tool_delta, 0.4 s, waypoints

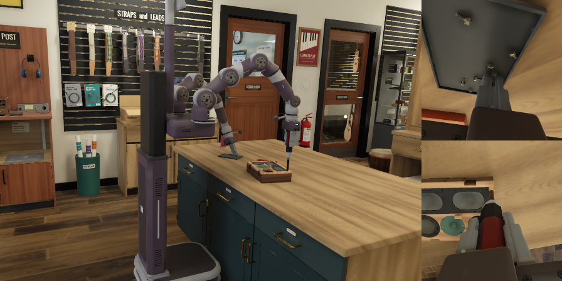R 426 342 1738, 0 100 0, 40 0 -92, 32. L 188 534 2279, 37 91 -20, 46 0 89, 2. Base. Camera 554, 1 19 98, 100 -3 0

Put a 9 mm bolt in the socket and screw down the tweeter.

R500499505500500500468 L501500501500500500503 B500500500
